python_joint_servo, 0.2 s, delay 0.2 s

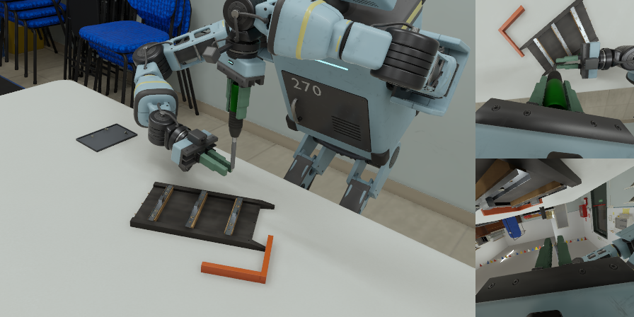R joints 89 46 -81 103 -26 34 -94, 474 -30 869, -2 99 -14, -100 -2 0, 12. L joints 141 11 -89 89 108 -94 60, 475 -12 1026, 2 0 -100, -33 -94 0, 31. Torso joints 354. Base. Camera 1244 571 1461, -70 -51 -50, -63 77 8
right.servo_j([1.555, 0.812, -1.414, 1.800, -0.445, 0.586, -1.641])
right.gripper.move(0.012)
left.servo_j([2.456, 0.184, -1.559, 1.551, 1.893, -1.644, 1.040])
left.gripper.move(0.031)
torso.move(0.354)
base.move(0.000, 0.000, 0.000)

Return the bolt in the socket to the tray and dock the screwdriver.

right.servo_j([1.557, 0.805, -1.415, 1.797, -0.448, 0.582, -1.638])
left.servo_j([2.456, 0.184, -1.557, 1.549, 1.895, -1.645, 1.039])
left.gripper.move(0.000)
